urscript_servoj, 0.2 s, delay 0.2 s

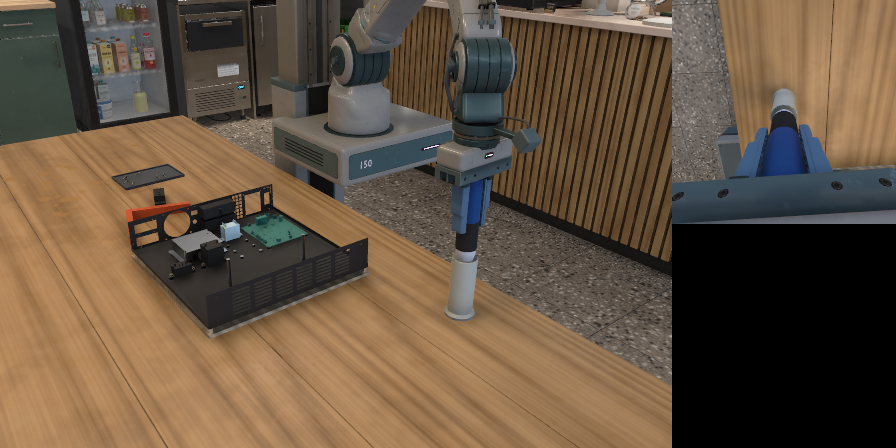R joints 7 44 -25 81 20 58 -39, 613 -231 922, 2 0 -100, 4 -100 0, 32. Torso joints 500. Base. Camera 1146 -868 1304, -72 54 -43, 59 80 0
servoj([0.1304, 0.7746, -0.4285, 1.4191, 0.3568, 1.0135, -0.6758])
rq_move(180)
set_torso([0.500])
set_base([0.000, 0.000, 0.0000])

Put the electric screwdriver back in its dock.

servoj([0.1274, 0.7807, -0.4314, 1.4140, 0.3506, 1.0231, -0.6701])
rq_move(145)
set_base([0.000, 0.000, -0.0005])
